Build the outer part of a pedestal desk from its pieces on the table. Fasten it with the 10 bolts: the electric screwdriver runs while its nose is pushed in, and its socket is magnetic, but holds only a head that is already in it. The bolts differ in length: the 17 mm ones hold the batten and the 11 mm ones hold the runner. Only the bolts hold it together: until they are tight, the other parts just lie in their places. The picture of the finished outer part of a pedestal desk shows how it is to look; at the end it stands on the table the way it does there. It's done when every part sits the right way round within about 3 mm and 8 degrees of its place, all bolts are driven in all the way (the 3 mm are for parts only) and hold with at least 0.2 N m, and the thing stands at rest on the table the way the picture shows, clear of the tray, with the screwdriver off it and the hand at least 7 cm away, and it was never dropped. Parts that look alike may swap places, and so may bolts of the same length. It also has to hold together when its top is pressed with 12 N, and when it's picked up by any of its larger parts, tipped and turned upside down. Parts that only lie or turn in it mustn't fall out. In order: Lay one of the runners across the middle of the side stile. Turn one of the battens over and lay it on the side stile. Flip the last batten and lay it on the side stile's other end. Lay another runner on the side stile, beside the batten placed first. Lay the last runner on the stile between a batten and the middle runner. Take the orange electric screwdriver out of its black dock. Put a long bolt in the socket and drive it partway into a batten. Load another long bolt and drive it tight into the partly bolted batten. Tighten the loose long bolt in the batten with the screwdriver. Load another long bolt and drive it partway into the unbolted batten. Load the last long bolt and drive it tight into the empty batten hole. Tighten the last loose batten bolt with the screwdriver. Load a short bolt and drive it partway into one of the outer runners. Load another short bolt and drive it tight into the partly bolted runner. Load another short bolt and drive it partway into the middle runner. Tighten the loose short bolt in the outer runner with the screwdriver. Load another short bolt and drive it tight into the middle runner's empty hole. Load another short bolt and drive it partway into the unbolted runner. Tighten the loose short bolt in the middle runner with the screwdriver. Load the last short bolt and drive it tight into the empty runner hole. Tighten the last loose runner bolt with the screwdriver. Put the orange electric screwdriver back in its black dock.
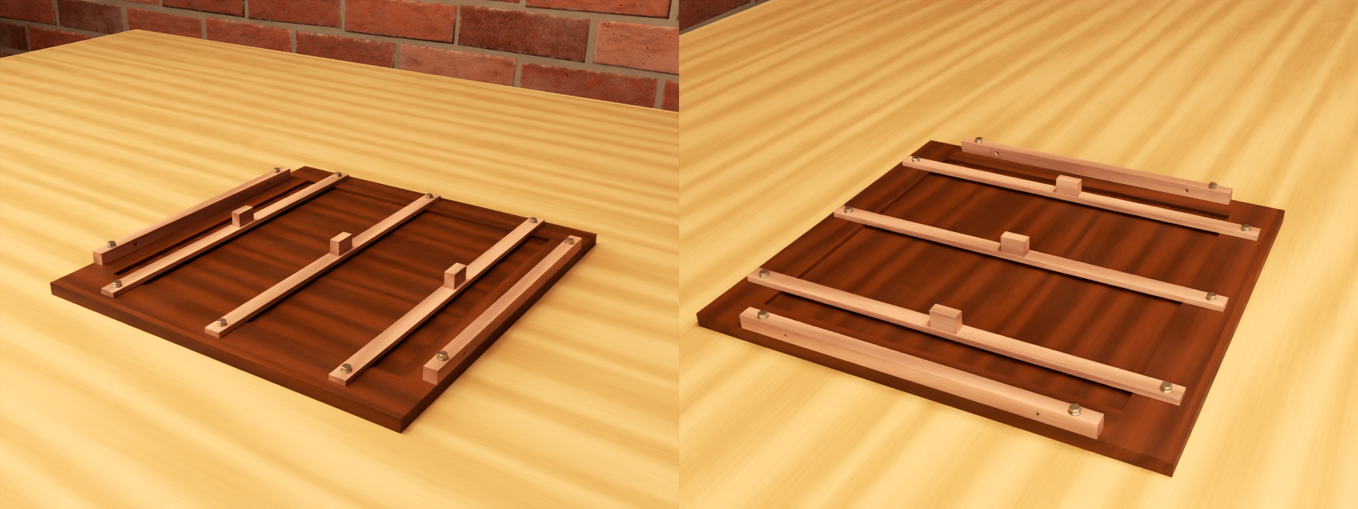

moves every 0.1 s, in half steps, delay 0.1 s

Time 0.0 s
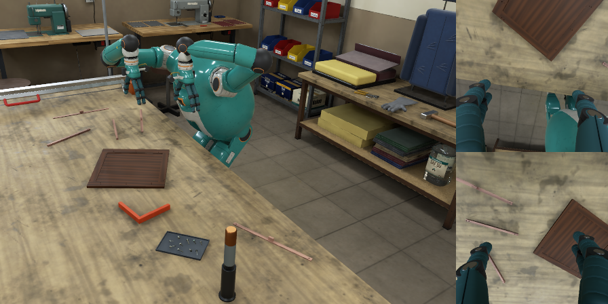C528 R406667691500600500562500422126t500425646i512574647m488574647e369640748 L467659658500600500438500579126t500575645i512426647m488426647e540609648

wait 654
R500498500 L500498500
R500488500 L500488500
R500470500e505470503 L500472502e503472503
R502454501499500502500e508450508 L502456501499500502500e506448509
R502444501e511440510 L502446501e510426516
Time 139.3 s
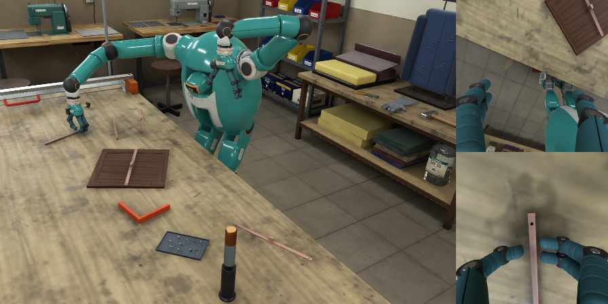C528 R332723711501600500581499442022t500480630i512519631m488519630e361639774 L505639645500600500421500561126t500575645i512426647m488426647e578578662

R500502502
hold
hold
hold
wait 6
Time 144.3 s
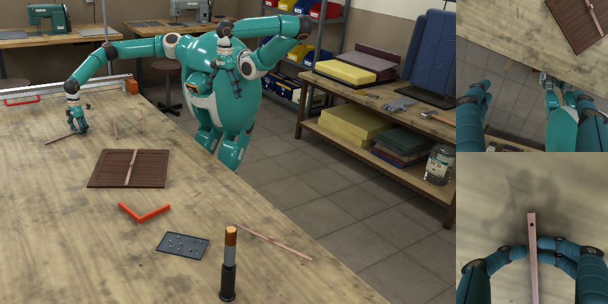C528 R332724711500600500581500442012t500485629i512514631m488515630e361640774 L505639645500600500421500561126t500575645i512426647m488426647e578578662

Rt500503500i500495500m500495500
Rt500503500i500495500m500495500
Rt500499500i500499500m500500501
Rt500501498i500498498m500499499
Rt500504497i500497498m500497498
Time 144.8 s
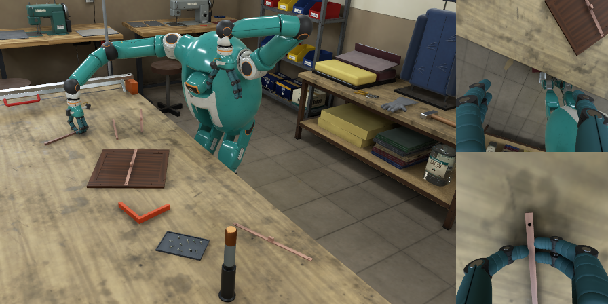C528 R332724711500600500581500442007t500486630i512511631m488511631e361640774 L505639645500600500421500561126t500575645i512426647m488426647e578578662

Rt500506496i500495497m500496497
hold
Rt500506498i500495498m500495498
hold
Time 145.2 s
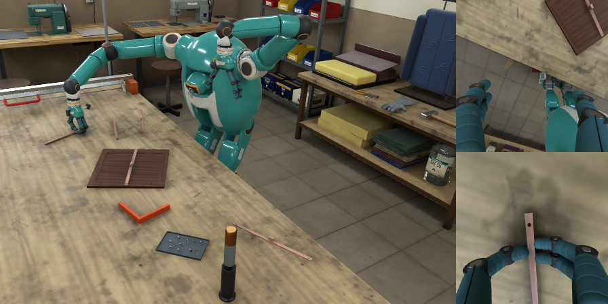C528 R332724711500600500581500442005t500488628i512510630m488510630e361640774 L505639645500600500421500561126t500575645i512426647m488426647e578578662

hold
R500498500t500505497
R500494500i500495497
R500486500m500495497
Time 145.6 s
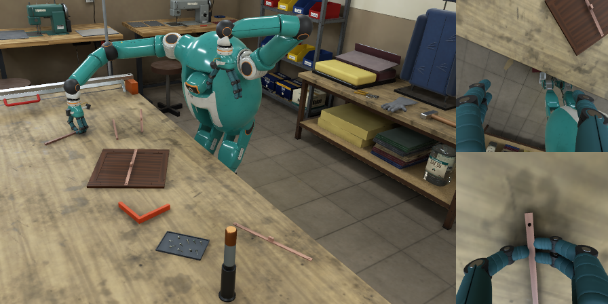C528 R332724711501600500581500442005t500488629i512510631m488510630e361639774 L505639645500600500421500561126t500575645i512426647m488426647e578578662

R500472500
R503460497500498502500
R513452493
R531452482500496500500
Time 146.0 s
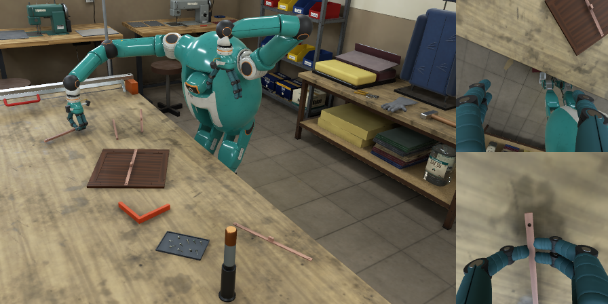C528 R333717711500600500582500442005t500488629i512510630m488510630e361635776 L505639645500600500421500561126t500575645i512426647m488426647e578578662

R556468469500490498500
R578486458500486500500
R592498448500484500500e500500469
R599502444502484500500
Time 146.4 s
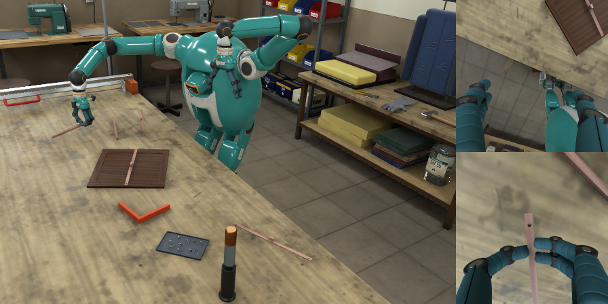C528 R346711703499600500586500449005t500488629i512510630m488510630e361634773 L505639645500600500421500561126t500575645i512426647m488426647e578578662

R597500445502484500500
R596498445500484498500i500495498
R596496445500484498500
R596496447500484500500e514506441
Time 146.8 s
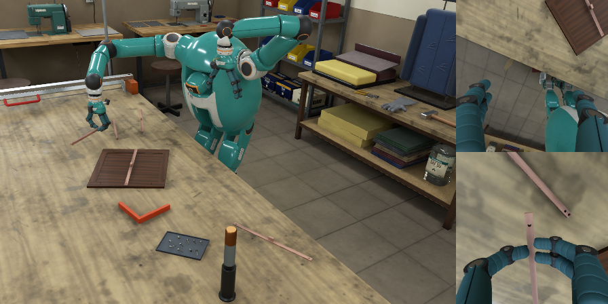C528 R368711691500600501592500460005t500488629i512510630m488510630e363636762 L505639645500600500421500561126t500575645i512426647m488426647e578579662

R594496448500484500500
R592496448500484498500
R594496446500482498500
R593494444498482500500
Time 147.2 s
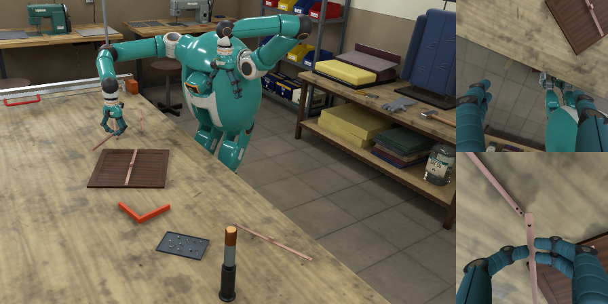C528 R389710680500600500596500472005t500488629i512510631m488510630e367639747 L505639645500600500421500561126t500575645i512426647m488426647e578578662

R594496446498484500500e537504425
R594500448500484500500
R596500447500484500500
R598500447500484500500
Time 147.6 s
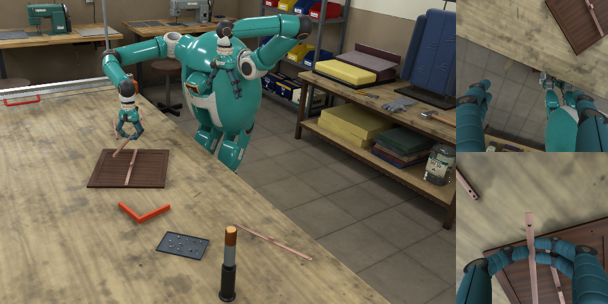C528 R407710669500600500599500483005t500488629i512510631m488510630e374639735 L505639645500600500421500561126t500575645i512426647m488426647e578578662

R602498448500484500500
R602498448498484500500
R598498447498484500500e574500432
R588502449500484498500
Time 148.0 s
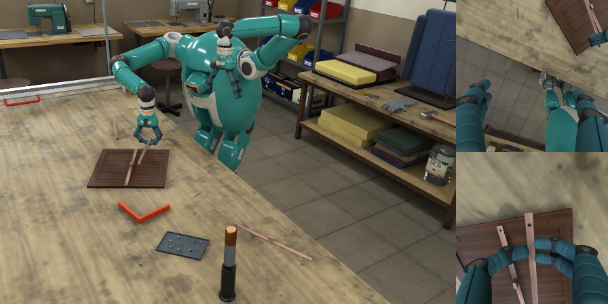C528 R429709657499600500600501495005t500488629i512510631m488510630e388642719 L505639645500600500421500561126t500575645i512426647m488426647e578578662

R576512458500486498500
R556524469498490500500
R531534484
R511536493
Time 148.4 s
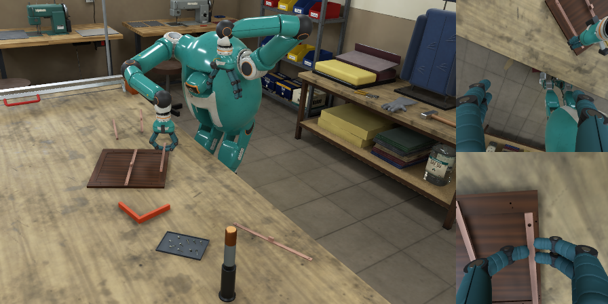C528 R446712648500600500600500505005t500488629i512510631m488510630e403643708 L505639645500600500421500561126t500575645i512426647m488426647e578578662

R501528498t500505498
R500516498
hold
R500502500
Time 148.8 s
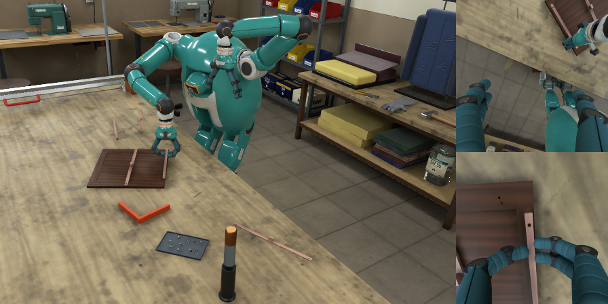C528 R447718647499600500600501506005t500488629i512510631m488510630e406647708 L505639645500600500421500561126t500575645i512426647m488426647e578578662

hold
hold
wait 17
R502504501
R504508501500502500500
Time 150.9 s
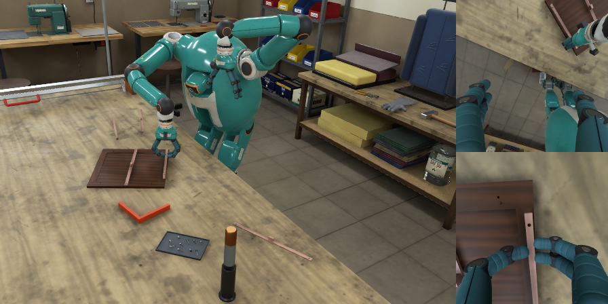C528 R447719647500600500600500506005t500488629i512510631m488510630e406647708 L505639645500600500421500561126t500575645i512426647m488426647e578578662

R504510501
R500510500500502500500
R498510500
R498508500
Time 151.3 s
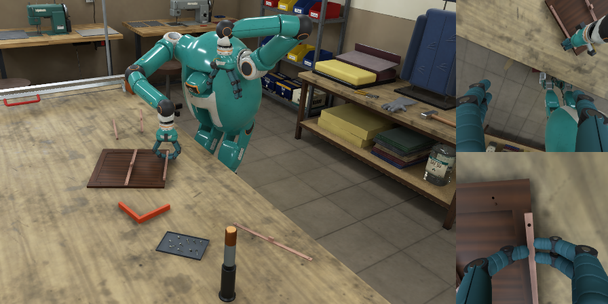C528 R448721647500600500600500504005t500488629i512510631m488510630e406648708 L505639645500600500421500561126t500575645i512426647m488426647e578578662

R500506500
R500506500
hold
Rm500495497
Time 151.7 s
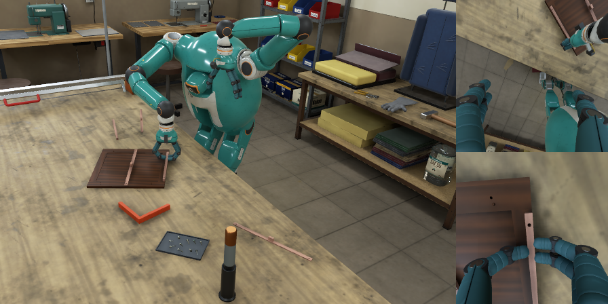C528 R448722647500600500600500504005t500488629i512510631m488510630e406649708 L505639645500600500421500561126t500575645i512426647m488426647e578578662

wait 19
Rt500504498
Rt500503498i500497498m500497498
Rt500501499i500499499m500499499
Rt500499500i500501500m500501500
Rt500498500i500502500m500502500
Rt500498500i500502500m500502500
Ri500502500m500502500
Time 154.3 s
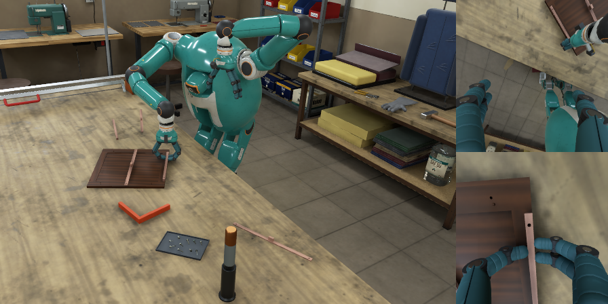C528 R448722647500600500600500504008t500486629i512511631m488512630e406649708 L505639645500600500421500561126t500575645i512426647m488426647e578578662

Rt500496500i500504500m500504500
R500498502t500494501i500506500m500505500
R500494502i500504500
R500482500t500495500i500505500m500505500
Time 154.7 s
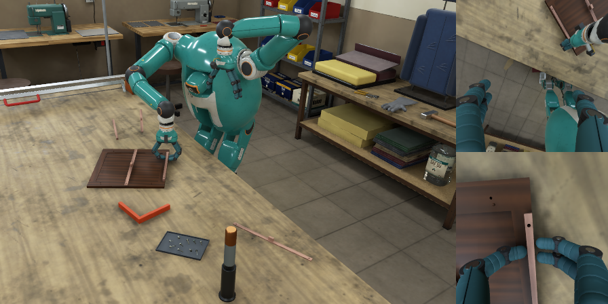C528 R448722648500600500600500504017t500482629i512516631m488516630e406649708 L505639645500600500421500561126t500575645i512426647m488426647e578578662

R500470498t500498500e497478495
R500454498t500495500i500507500m500506501
R500444500t500498500i500504500m500503500
R500448500t500495500i500506500m500506500
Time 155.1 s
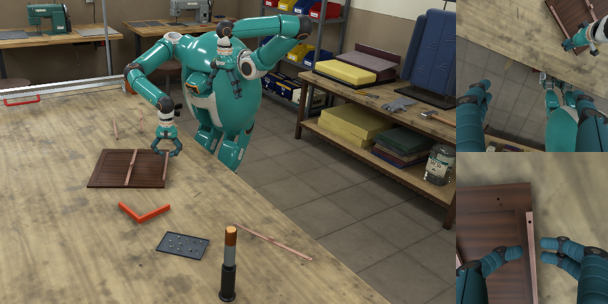C528 R448714647500600499600500504027t500477630i512521631m488521630e404643708 L505639645500600500421500561126t500575645i512426647m488426647e578578662

R500464502
R500482502
hold
hold
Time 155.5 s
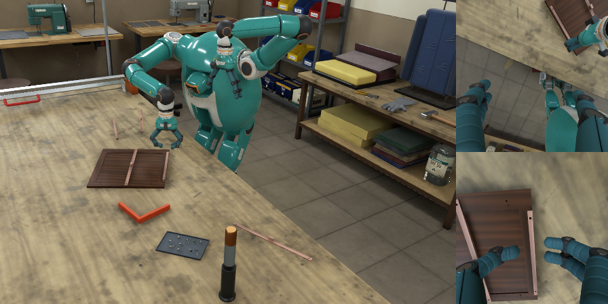C528 R448707648500600499600500504035t500474629i512525631m488525630e403641708 L505639645500600500421500561126t500575645i512426647m488426647e578578662

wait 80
B507502500
B519506500
B529510500
R498506492502500500500 B531511500
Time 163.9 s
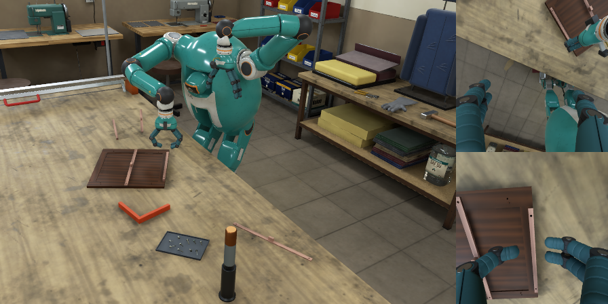C528 R446707643499600499600501504035t500473629i512526631m488526630e401641701 L504639641500600500421500561126t500575645i512426647m488426647e575578655

B522508500
hold
hold
hold
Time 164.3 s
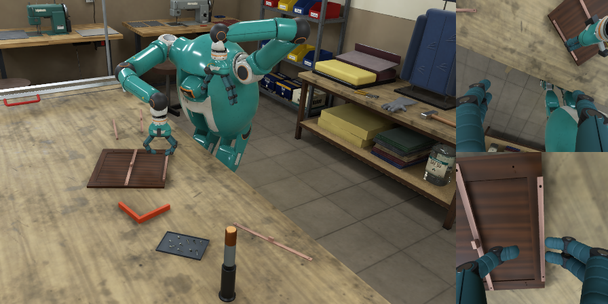C528 R443707634500600500600500504035t500473629i512526631m488526630e399641695 L501639631500600501421500561126t500575645i512426647m488426647e574578649

hold
hold
hold
hold
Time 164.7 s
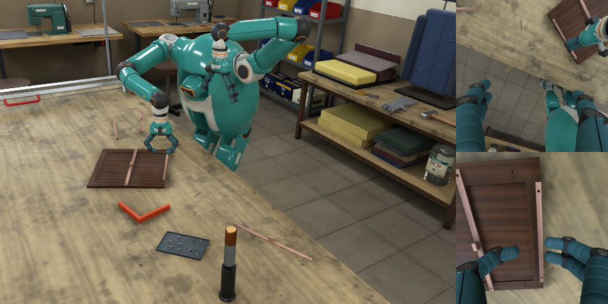C528 R444707635500600500600500504035t500473629i512526631m488526630e399641695 L501639632500600501421500561126t500575645i512426647m488426647e574578650

hold
hold
hold
hold
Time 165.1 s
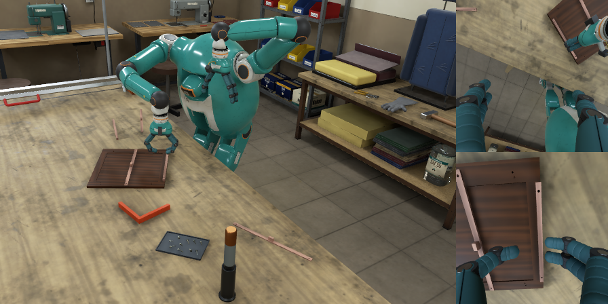C528 R444707635500600500600500504035t500473629i512526631m488526630e399641695 L501639633500600500421500561126t500575645i512426647m488426647e574578650

hold
R499496502500502500500
R495490503500506502500
R483486515501520506500
R463484534502540510500
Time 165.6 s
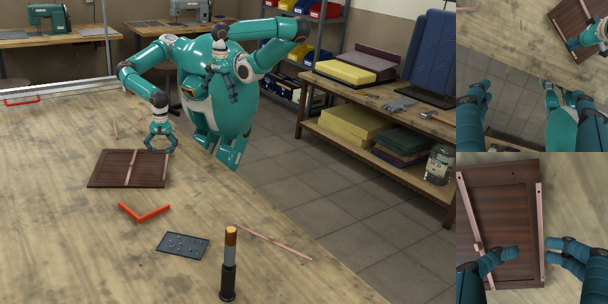C528 R443706636499600500600501500035t500473629i512526631m488526630e398640696 L501639633500600500421500561126t500575645i512426647m488426647e574578650

R445488553504560516500t500501500i500499500m500499500
R431498563507576519500
R424504568511584520500i500498500m500498500
R425502570515586519500t500501500e459496533
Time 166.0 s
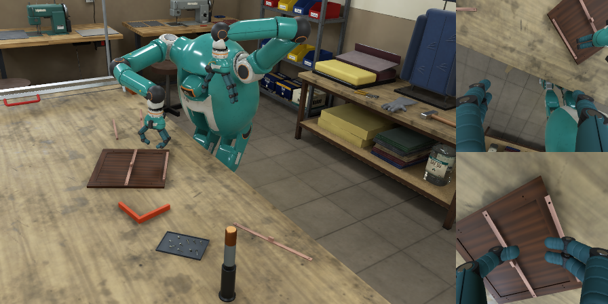C528 R432704646489599505591512461034t500474629i512525631m488525630e390639700 L501639633500600500421500561126t500575645i512426647m488426647e574578650

R425502572516588516500i500499500m500499500
R422504575520588514500t500503499i500498499m500498499
R419506574521588511500t500505498i500496499m500497499
R419506570522588507500t500506497i500495498m500495498e453496553
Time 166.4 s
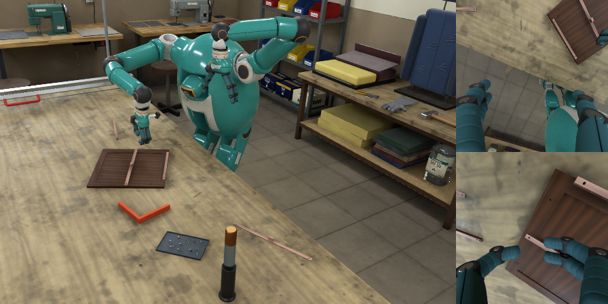C528 R413705665488595529539531413030t500476629i512523630m488523630e378640712 L501639633500600500421500561126t500575645i512426647m488426647e574578650

R419506570523586502500t500504499i500497499m500497499e451482558
R418508574525586500500t500503499i500497499m500497499
R416510575524588496500t500501500i500498500m500499500
R413510573520588491500t500497502i500502502m500502502e454506590
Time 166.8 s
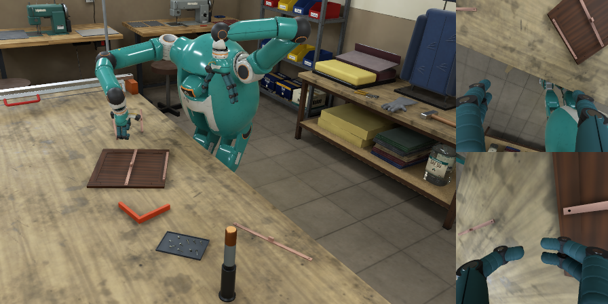C528 R395706681512588546478547415021t500481627i512519629m488520629e367639727 L501639633500600500421500561126t500575645i512426647m488426647e574579650

R416510575519586487500i500502502m500502502
R421510580519586485500
R430512573515580484500t500499501
R439514561511568485500
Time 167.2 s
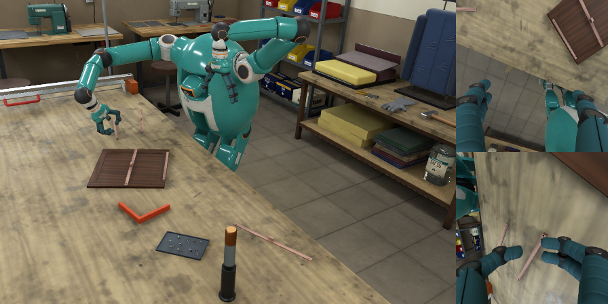C528 R380708696546580540441560447026t500478629i512521631m488521630e360640744 L501639633500600500421500561126t500575645i512426647m488426647e574578650

R451516545508550490500
R473518525503528495500
R490516511501512498500
hold
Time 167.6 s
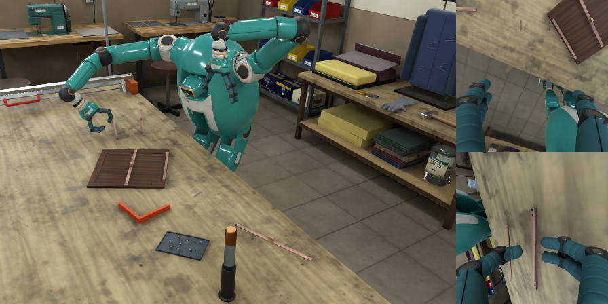C528 R370711705564573522431568476026t500478630i512521631m488521630e358642758 L501639633500600500421500561126t500575645i512426647m488426647e574578650

R498502500
hold
hold
hold
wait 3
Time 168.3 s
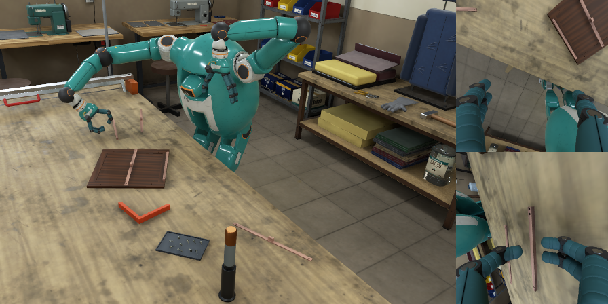C528 R369712706565573522431568477026t500478630i512521631m488521630e358643758 L501639633500600500421500561126t500575645i512426647m488426647e574578650

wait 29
R500500500499500502500t500496500i500504500m500504500
R498500500498500509500
R494498501494500518500t500493500i500507500m500506500
R492496500490500527500t500489504i500512504m500511504e493464531
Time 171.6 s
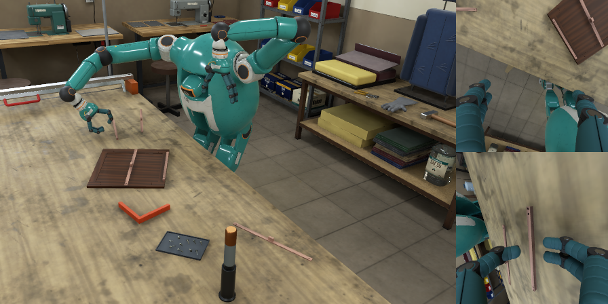C528 R369712706561576521427564476032t500475630i512524631m488524631e358642759 L501639633500600500421500561126t500575645i512426647m488426647e574578650

R490496500488500536500t500495500i500506500m500505500
R490498502487500540500t500493504i500511508m500511508
R488498503485500541500t500495504i500507506m500507506
R488498503487500540500t500490512i500509512m500509512
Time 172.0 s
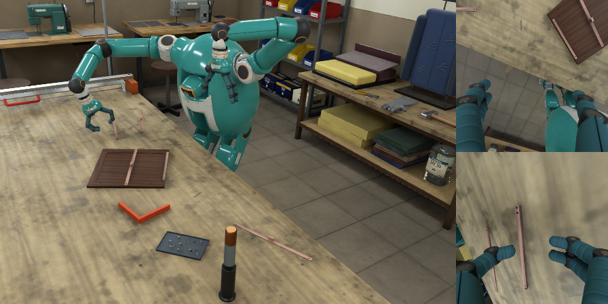C528 R366712706538592513413540471052t500466632i512535636m488535636e357634766 L501639633500600500421500561126t500575645i512426647m488426647e574579650

R488498503487500540500t500494507i500505506m500505506
R488498503486500543500t500489508i500509506m500509506
R488500503486500543500t500498503i500503503m500503503
R490506502487500538500t500493503i500509502m500510503
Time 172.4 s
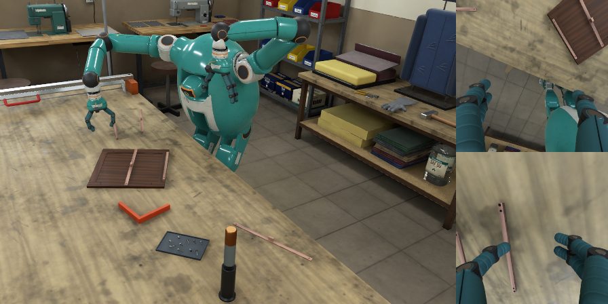C528 R362712706503600502405503468075t500454644i512546646m488546645e357627775 L501639633500600500421500561126t500575645i512426647m488426647e574579650

R492510502489500530500t500484501i500515501m500515501
R496508501494500518500t500477501i500519501m500522501
R500506500498500509500t500477500i500517500m500520500
R500504500t500485499i500514499m500513499
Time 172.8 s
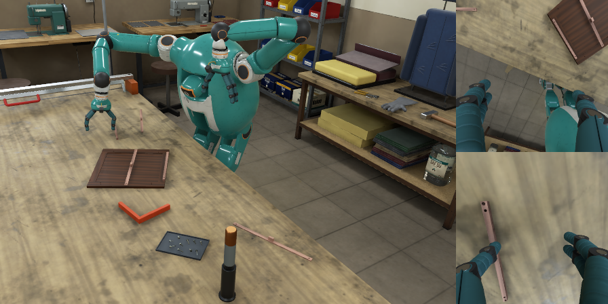C528 R361713706488599496406487469110t500436646i512562647m488564647e357627777 L501639633500600500421500561126t500575645i512426647m488426647e574579650

Rt500494500
Rm500502500
Ri500501500
hold
hold
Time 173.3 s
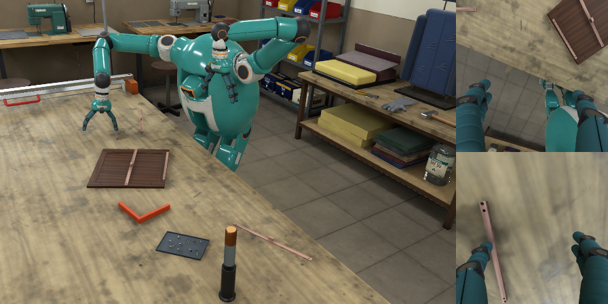C528 R361714706487599496406486469126t500426646i512573646m488573647e357627777 L501639633500600500421500561126t500575645i512426647m488426647e574579650

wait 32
R502504501498500500500
R502506501
R500506502
R498506500
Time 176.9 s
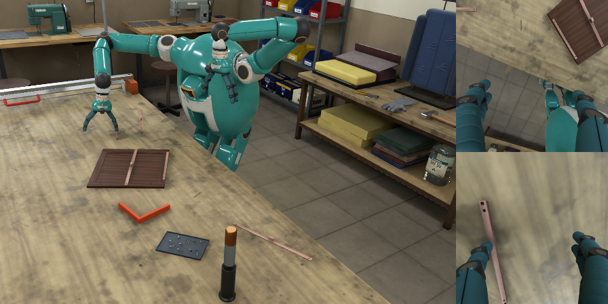C528 R361715707487599495406486469126t500426646i512573646m488573647e357628777 L501639633500600500421500561126t500575645i512426647m488426647e574579650

hold
R500504500
R500504498
R500504498500500502500
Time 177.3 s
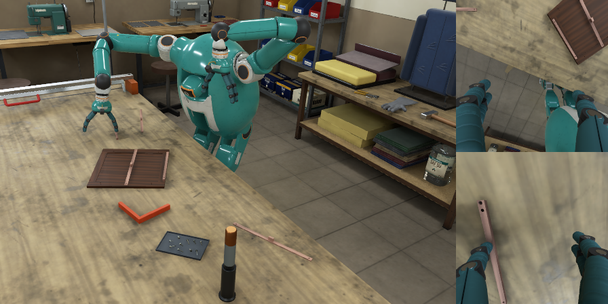C528 R361716706487599495406486469126t500426646i512573646m488573647e357628777 L501639633500600500421500561126t500575645i512426647m488426647e574579650

R500500500500500500500
hold
hold
hold
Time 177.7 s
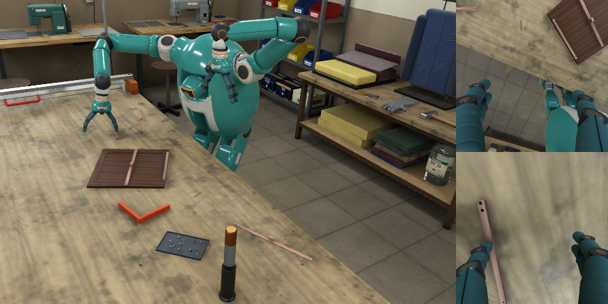C528 R361716706487599496406487469126t500426646i512573646m488573647e357628777 L501639633500600500421500561126t500575645i512426647m488426647e574579650

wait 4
R500502500500500502500
R502504500
R506504499
R506504500t500500499
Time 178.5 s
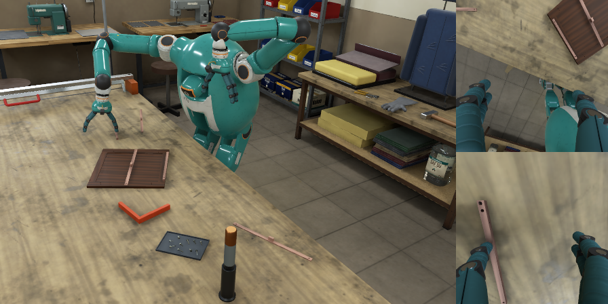C528 R362716706487599496406486469126t500426646i512573646m488573647e357629777 L501639633500600500421500561126t500575645i512426647m488426647e574579650

R508504500
R509504502
R509504504
R507502504t500501501
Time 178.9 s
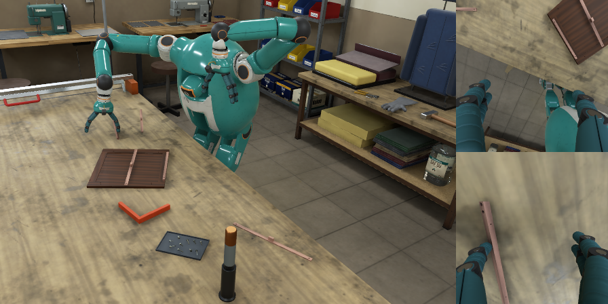C528 R364716707487599496406486469126t500425644i512573646m488573647e357629777 L501639633500600500421500561126t500575645i512426647m488426647e574579650

R509500504
R509500504
R509498502
R509494502
